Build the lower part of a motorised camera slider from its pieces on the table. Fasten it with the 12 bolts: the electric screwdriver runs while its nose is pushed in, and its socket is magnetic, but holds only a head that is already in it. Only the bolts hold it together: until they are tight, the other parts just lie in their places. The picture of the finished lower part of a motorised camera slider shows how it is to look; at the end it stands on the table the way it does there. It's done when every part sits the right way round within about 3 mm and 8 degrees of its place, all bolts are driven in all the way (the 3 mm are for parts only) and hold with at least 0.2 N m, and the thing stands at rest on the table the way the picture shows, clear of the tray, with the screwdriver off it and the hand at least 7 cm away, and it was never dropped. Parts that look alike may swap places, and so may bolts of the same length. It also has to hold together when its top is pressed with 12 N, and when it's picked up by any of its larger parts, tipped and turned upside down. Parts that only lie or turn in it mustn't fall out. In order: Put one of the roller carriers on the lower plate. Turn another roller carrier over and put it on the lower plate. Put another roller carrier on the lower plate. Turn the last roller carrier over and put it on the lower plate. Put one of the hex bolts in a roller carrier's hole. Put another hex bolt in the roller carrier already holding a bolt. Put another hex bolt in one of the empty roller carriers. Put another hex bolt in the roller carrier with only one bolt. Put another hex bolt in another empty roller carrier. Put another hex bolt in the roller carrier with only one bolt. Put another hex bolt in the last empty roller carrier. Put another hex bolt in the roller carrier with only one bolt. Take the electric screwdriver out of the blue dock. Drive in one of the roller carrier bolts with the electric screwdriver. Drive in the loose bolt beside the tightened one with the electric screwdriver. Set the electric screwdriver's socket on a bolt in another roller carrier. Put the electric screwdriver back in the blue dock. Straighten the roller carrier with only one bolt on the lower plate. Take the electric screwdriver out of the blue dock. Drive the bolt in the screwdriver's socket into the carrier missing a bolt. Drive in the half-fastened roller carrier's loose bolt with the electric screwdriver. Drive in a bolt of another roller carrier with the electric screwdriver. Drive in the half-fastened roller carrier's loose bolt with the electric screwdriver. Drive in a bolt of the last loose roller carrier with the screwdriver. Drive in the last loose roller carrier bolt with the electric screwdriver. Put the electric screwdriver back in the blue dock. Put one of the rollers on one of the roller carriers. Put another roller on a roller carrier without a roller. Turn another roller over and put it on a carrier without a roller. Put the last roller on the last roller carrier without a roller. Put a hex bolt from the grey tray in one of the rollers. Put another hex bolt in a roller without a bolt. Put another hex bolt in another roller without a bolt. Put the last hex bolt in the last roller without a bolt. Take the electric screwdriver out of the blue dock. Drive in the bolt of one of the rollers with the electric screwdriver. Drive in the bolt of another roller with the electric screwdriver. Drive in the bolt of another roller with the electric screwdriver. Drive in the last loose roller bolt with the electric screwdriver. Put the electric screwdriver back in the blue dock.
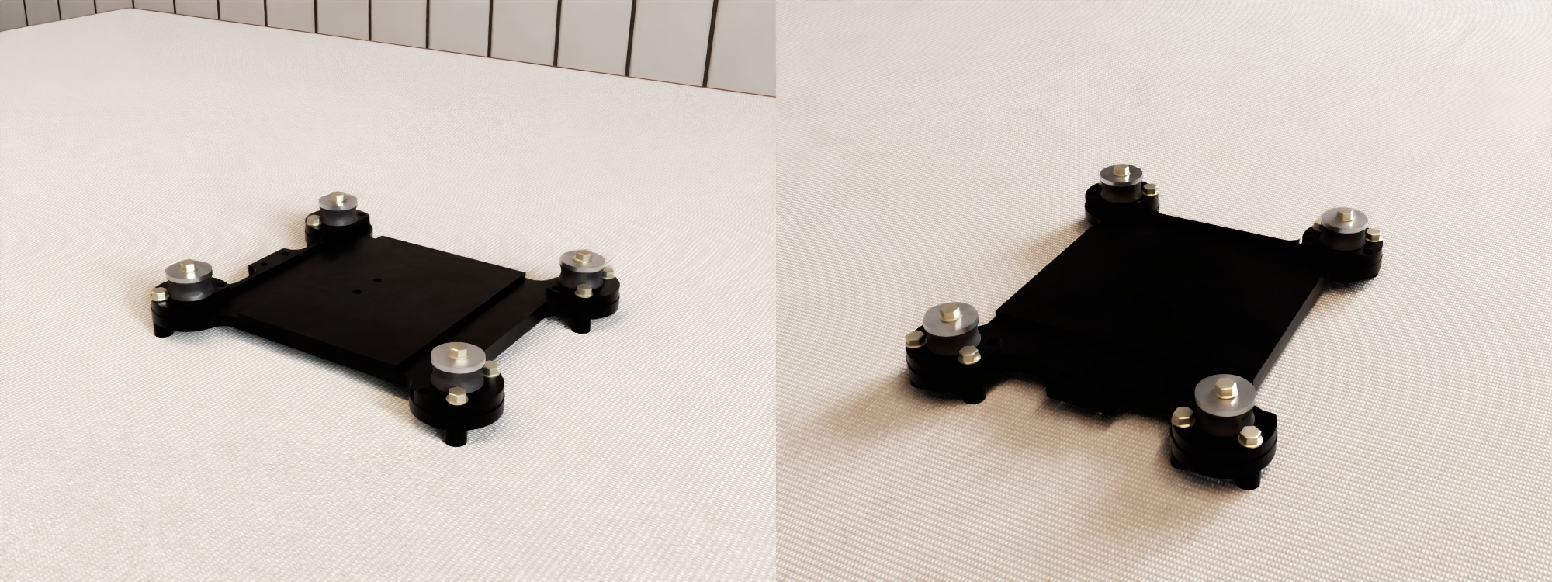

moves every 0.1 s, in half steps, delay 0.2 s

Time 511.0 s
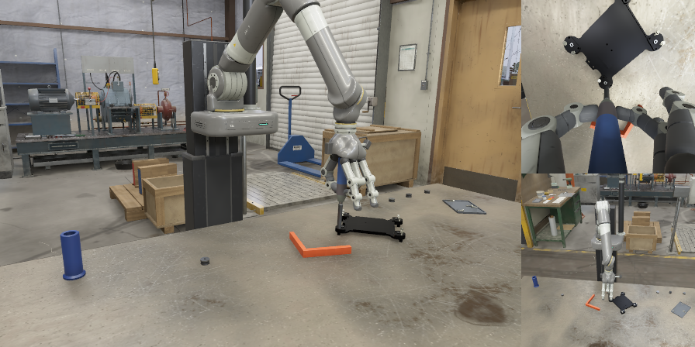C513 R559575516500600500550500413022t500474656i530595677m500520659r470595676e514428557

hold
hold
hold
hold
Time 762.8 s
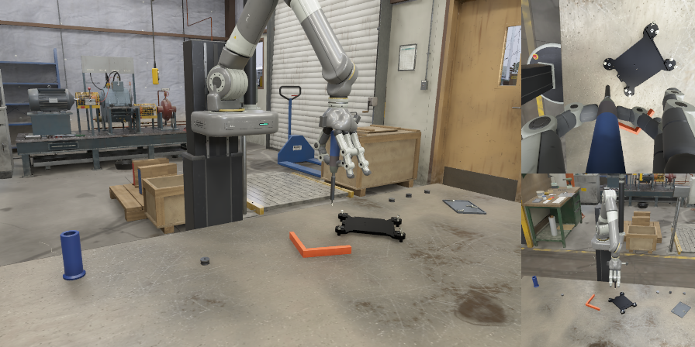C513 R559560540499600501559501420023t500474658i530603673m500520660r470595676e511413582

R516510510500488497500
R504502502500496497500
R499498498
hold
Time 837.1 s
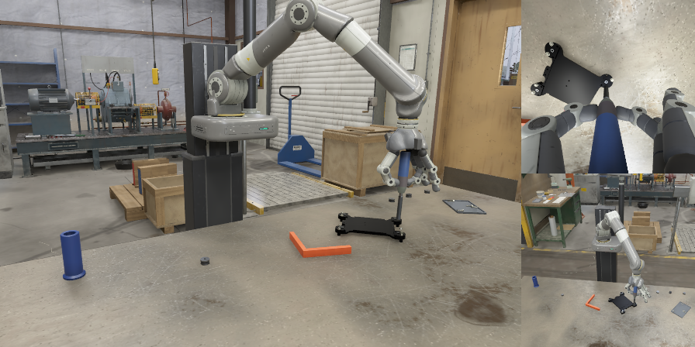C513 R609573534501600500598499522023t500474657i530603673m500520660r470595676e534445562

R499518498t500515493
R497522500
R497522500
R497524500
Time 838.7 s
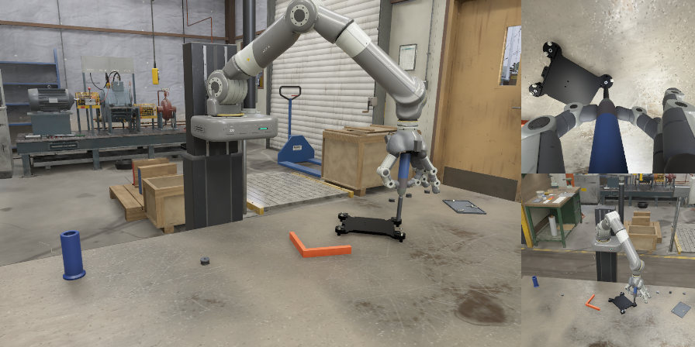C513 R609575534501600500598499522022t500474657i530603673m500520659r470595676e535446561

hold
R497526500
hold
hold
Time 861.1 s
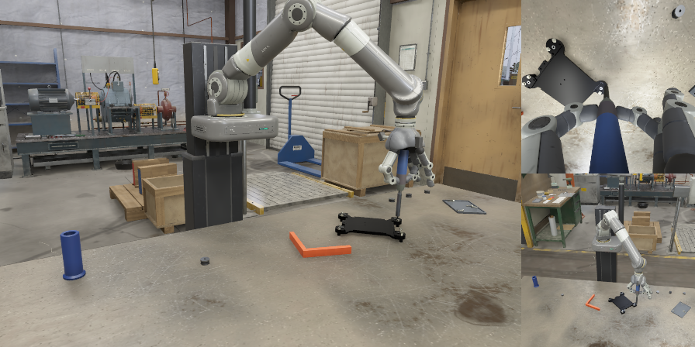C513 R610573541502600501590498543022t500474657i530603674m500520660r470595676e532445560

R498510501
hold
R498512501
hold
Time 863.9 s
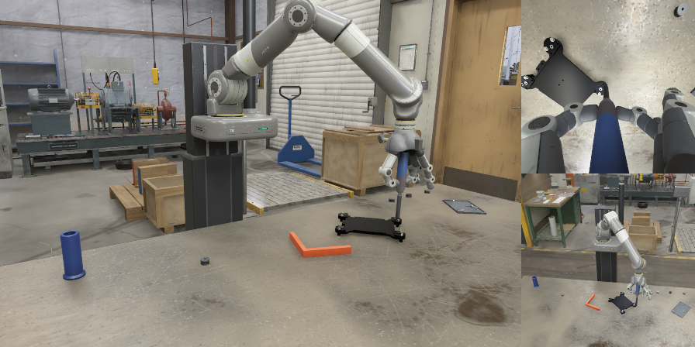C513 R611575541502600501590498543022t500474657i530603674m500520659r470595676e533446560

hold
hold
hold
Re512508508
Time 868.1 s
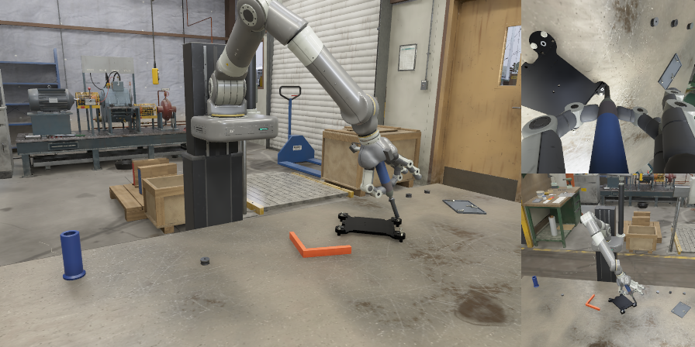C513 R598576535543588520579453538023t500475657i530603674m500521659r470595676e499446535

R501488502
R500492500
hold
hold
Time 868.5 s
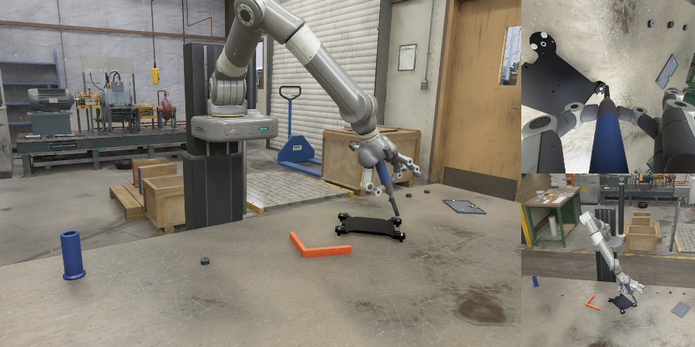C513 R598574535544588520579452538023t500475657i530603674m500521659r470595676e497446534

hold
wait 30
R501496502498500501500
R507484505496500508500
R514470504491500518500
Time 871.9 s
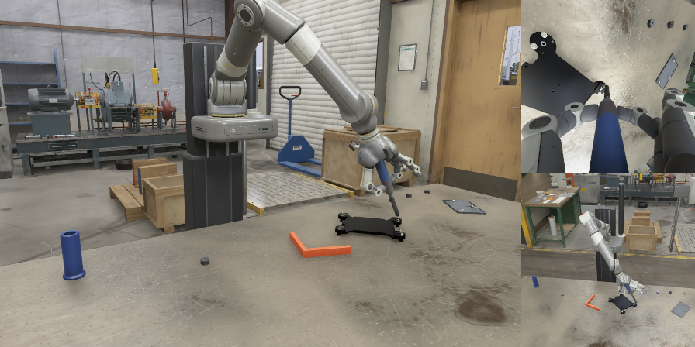C513 R599575535544588520579452538023t500475657i530603674m500521659r470595676e497446534

R522458489486500527500
R522452471485500531500
R513462442486500527500
R501478418488502523500
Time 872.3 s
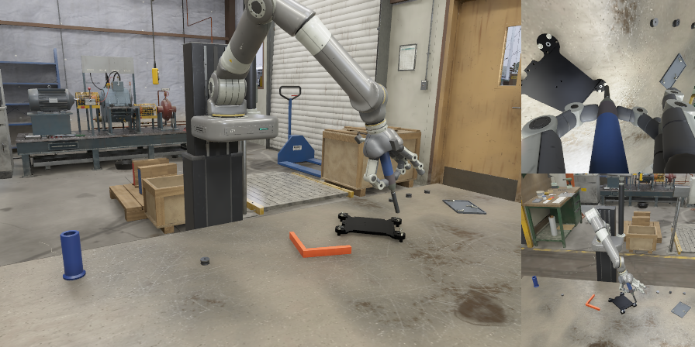C513 R602568534530594514585467541023t500475657i530603674m500521659r470595676e510439546

R495492407490502519500
R498500410490500519500
R498508420491500518500
R499514433492500515500
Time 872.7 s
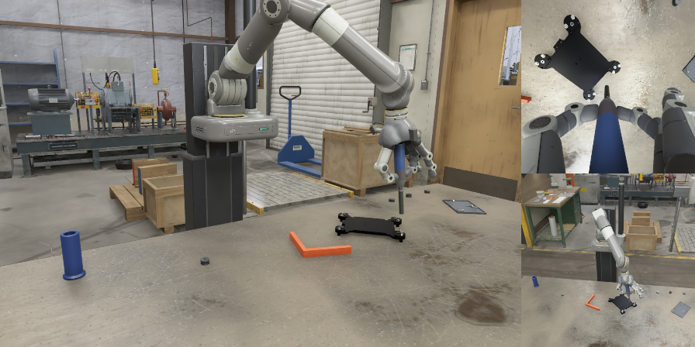C513 R602564518515599507589483542023t500475657i530603674m500521659r470595676e515442547

R497512453493500511500
R498506473
R499502490497500503500
hold
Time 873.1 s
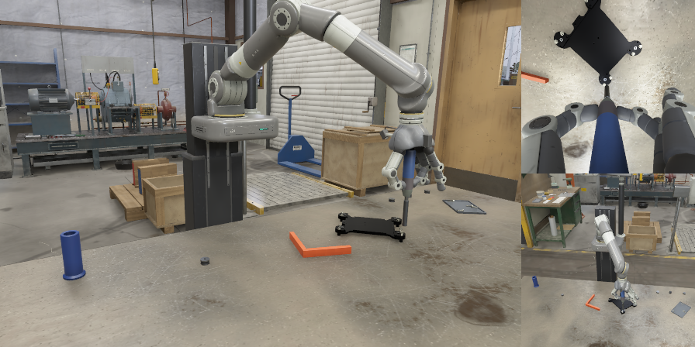C513 R601567503503600502590496542023t500475657i530603674m500521659r470595676e523451545

hold
R499496498499500498500
hold
hold
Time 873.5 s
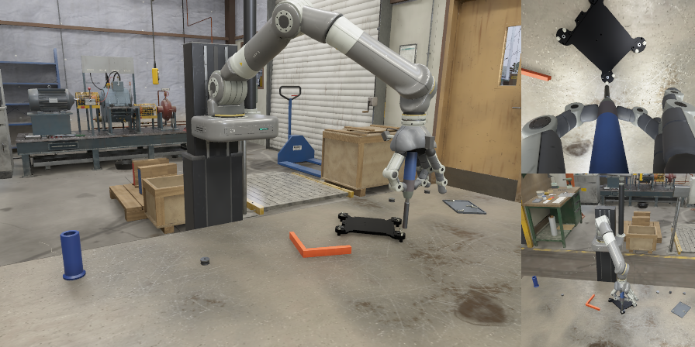C513 R601568502503600501590497543023t500475657i530603674m500521659r470595676e523451545

hold
hold
hold
hold
hold
Rm500475487
Rt500515492
hold
Rm500475486
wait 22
R500500503
R498506510501500502500
R496510514500500503500
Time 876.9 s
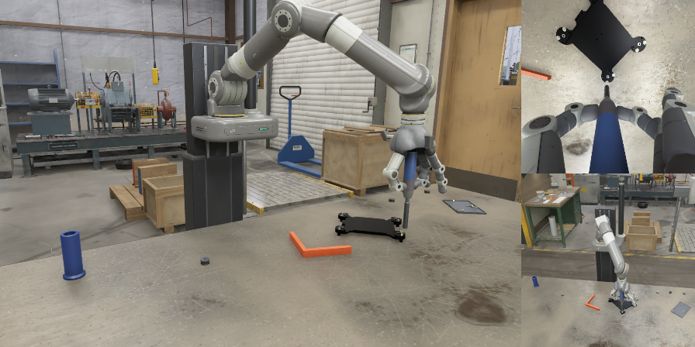C513 R601567502503600500590497543022t500475657i530602674m500521660r470595676e523451545

R498510510
R500508506
R498504501
hold
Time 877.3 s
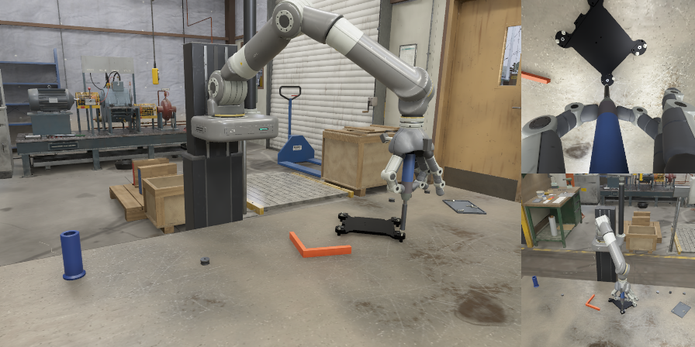C513 R600570504502600500590498543022t500475657i530602674m500521660r470595676e524451546

hold
hold
hold
hold
hold
hold
hold
hold
hold
hold
hold
hold
hold
hold
hold
hold
hold
hold
hold
hold
R500498500
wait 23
R500498500
R500502500
R500504500
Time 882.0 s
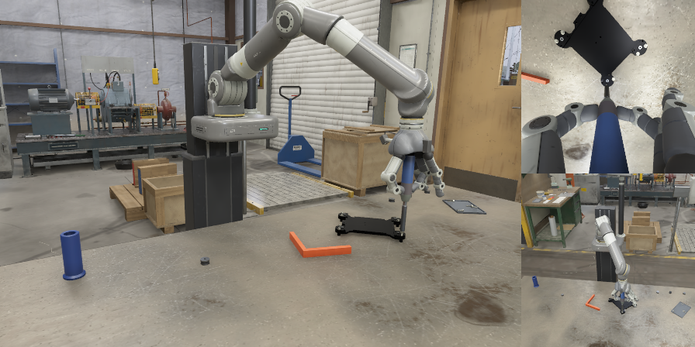C513 R600570504502600500590498543022t500475657i530602674m500521660r470595676e524452546

hold
hold
hold
hold
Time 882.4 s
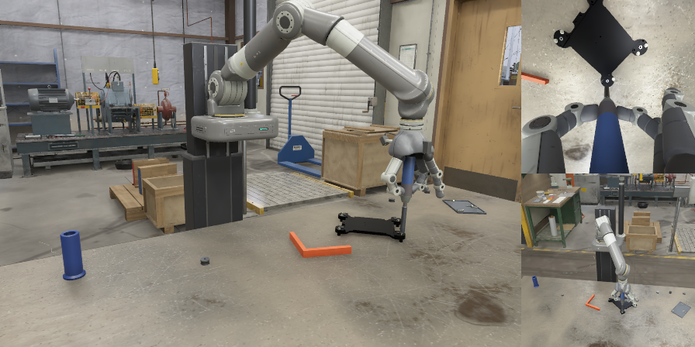C513 R601571504502600500590498543022t500475657i530602674m500521660r470595676e524452545

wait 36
R497498500
hold
R497498500
hold
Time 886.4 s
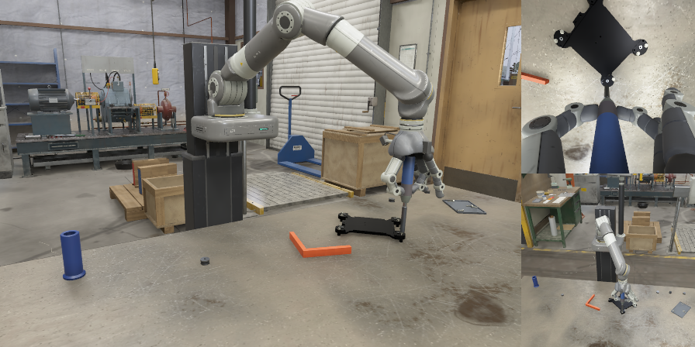C513 R600571504502600500590498543022t500475657i530602674m500521660r470595676e524452545

hold
R500498500501498502500
hold
R500498500500500500500
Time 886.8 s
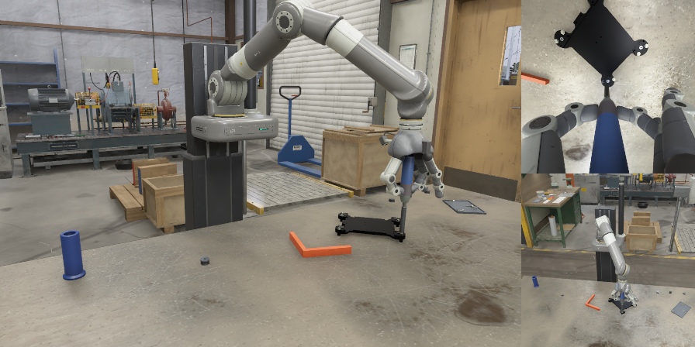C513 R600571504502600500590498543022t500475657i530602674m500521660r470595676e524452545

hold
hold
R500502500
R500508500
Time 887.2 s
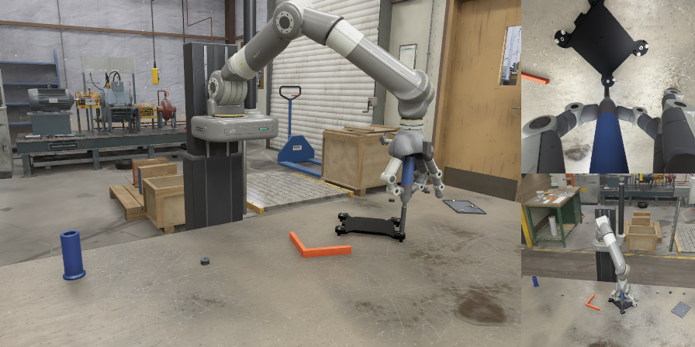C513 R600571504502600501590498543022t500475657i530602674m500521660r470595676e524452545

R498512501
R497514500
hold
Rm500475487
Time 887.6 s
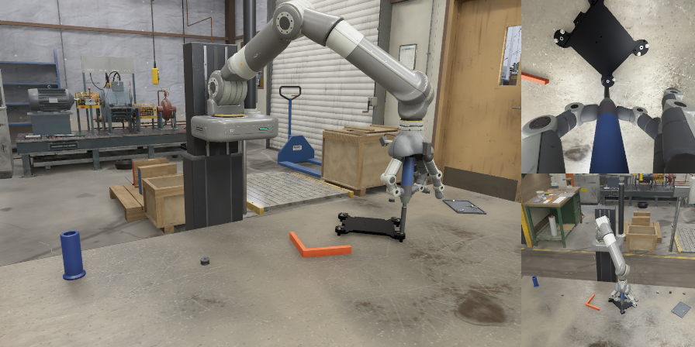C513 R600572504502600501590498543022t500475657i530602674m500521659r470595676e524453545

R498510501
hold
R500510500
R500510500
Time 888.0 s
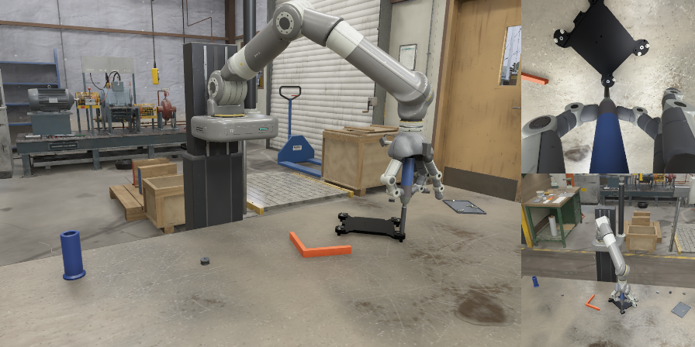C513 R600572504502600501590498543022t500475657i530602674m500521660r470595676e524453545

R498510501
R498510501
R498510501
R498512501
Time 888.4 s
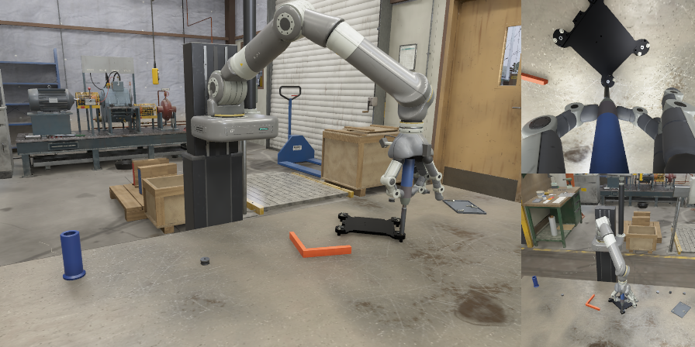C513 R600573504502600501590498543022t500475657i530602674m500521659r470595676e525453545

hold
hold
R498510501
R500512500
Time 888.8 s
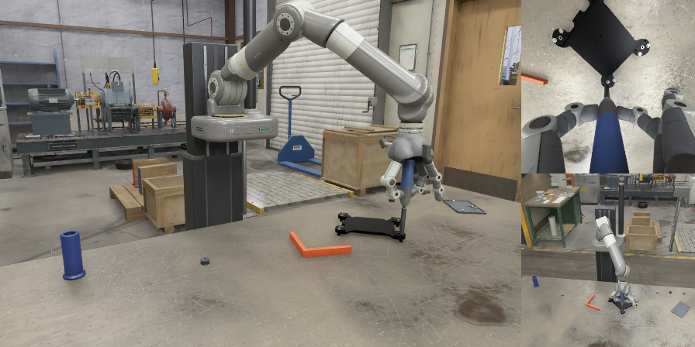C513 R600573504502600501590498543022t500475657i530602674m500521659r470595676e525453545

hold
hold
hold
hold
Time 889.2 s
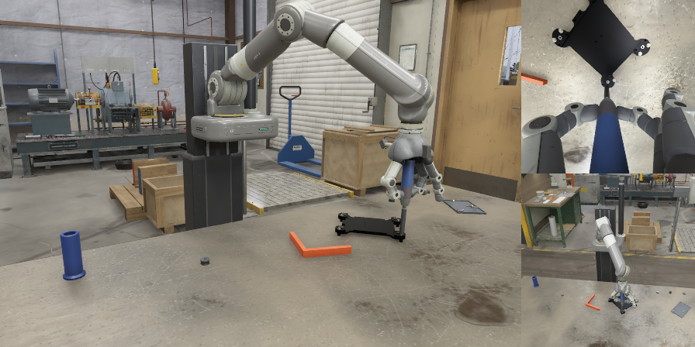C513 R600574504502600501590498543022t500475657i530602674m500521659r470595676e525454545

hold
R498514501
R498518501
R498522501
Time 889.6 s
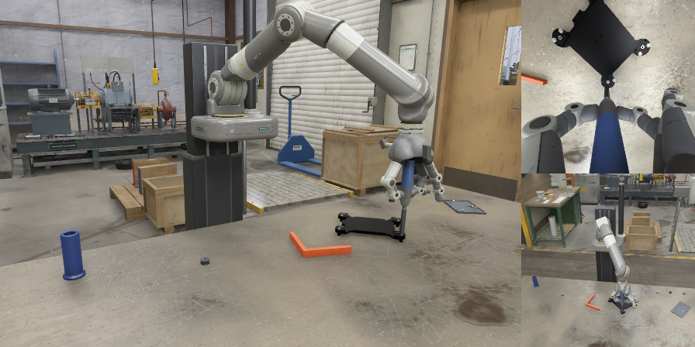C513 R600574504502600501590498543022t500475657i530602674m500521659r470595676e525454545

R497524500
R497524500t500514493m500475486
R498526501
R498526501
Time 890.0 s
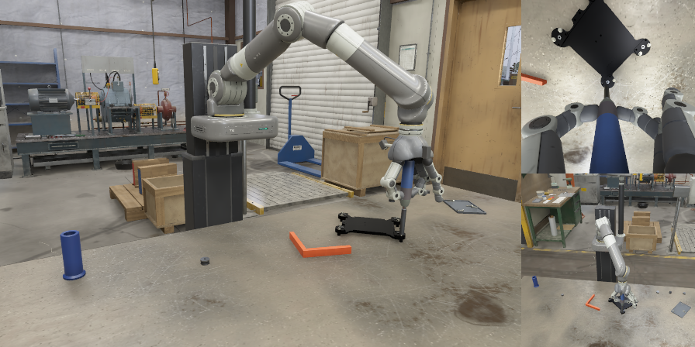C513 R600574504502600501590498543022t500475657i530602674m500521659r470595676e525454545

R497528500
hold
Rm500476487
hold
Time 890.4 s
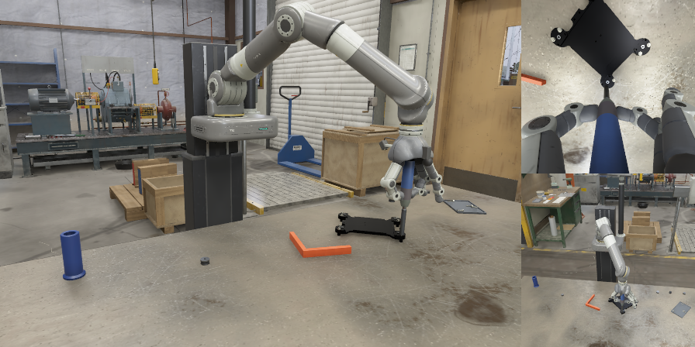C513 R600575504502600501590498543022t500475656i530602674m500520659r470595676e525455544

R497528500
hold
hold
R498528501
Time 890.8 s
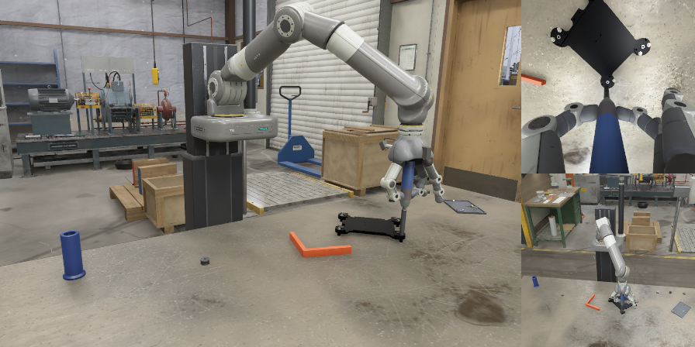C513 R600575504502600501590498543022t500475656i530602674m500520659r470595676e525455544

hold
R496528501
hold
R497528500
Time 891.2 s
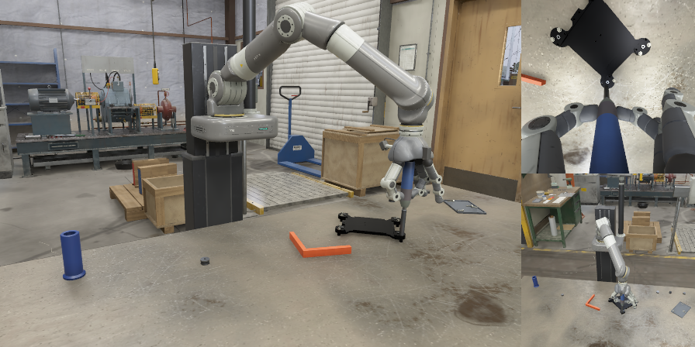C513 R600575504502600501590498543022t500475656i530602674m500520659r470595676e525455544

hold
hold
hold
Re519508513
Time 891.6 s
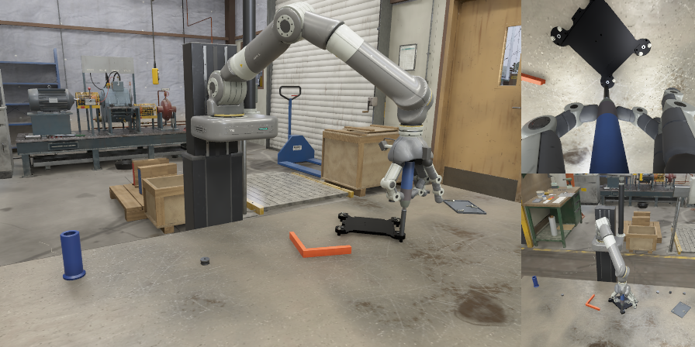C513 R600575504502600501590498544022t500475656i530602674m500520659r470595676e525455544

hold
hold
hold
hold
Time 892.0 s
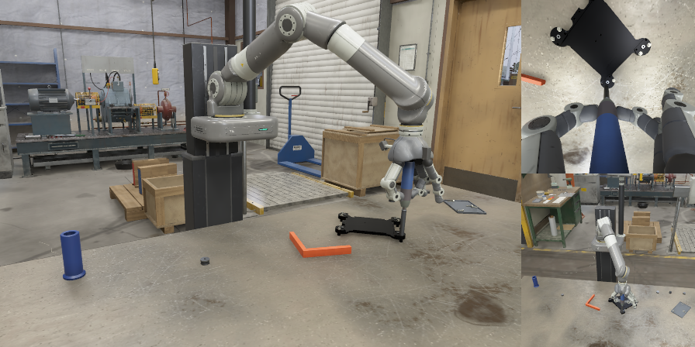C513 R600575504502600501590498543022t500475656i530602674m500520659r470595676e527454546

hold
hold
hold
hold
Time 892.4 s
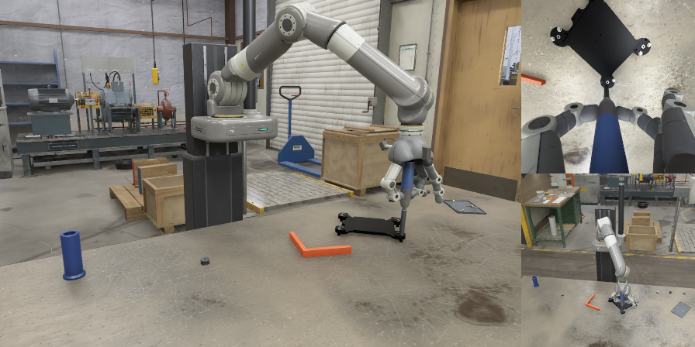C513 R600575504502600501590498543022t500475656i530602674m500520659r470595676e527454546

hold
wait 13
R494528505496500498500
R489524512489500493500
R487522519483500489500
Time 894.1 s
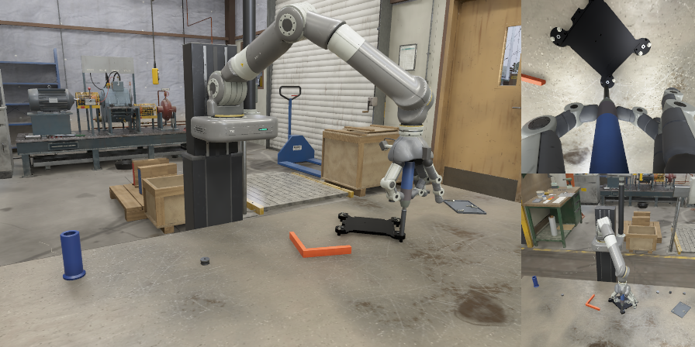C513 R600575504502600500590498543022t500475656i530602674m500520659r470595676e526453547

R485520523478500487500
R484520524478500487500
R482520523478500487500
R481522524478500487500
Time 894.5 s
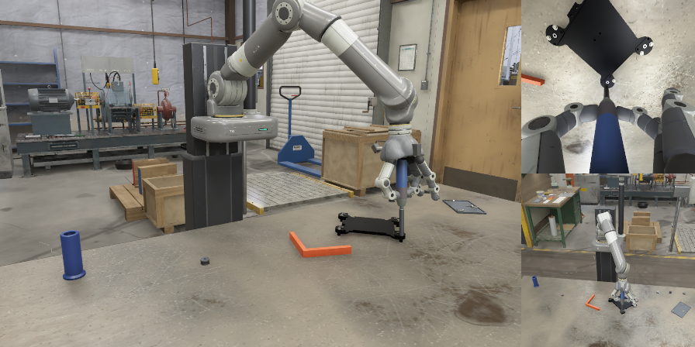C513 R598575507510599489590496543022t500474657i530602674m500520659r470595676e524445552

R482524525478500487500
R484522524480500488500
R486520520483500489500
R489516517485500492500
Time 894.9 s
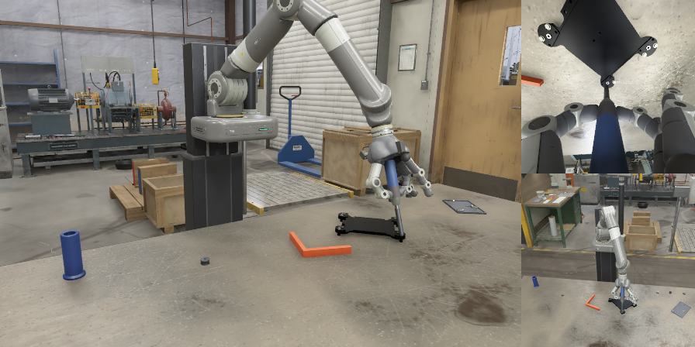C513 R595576512522593471589493545022t500475657i530602674m500520659r470595676e528435568

R490508513490500495500
R494500508496500498500t500515493
R497496503
R500492500
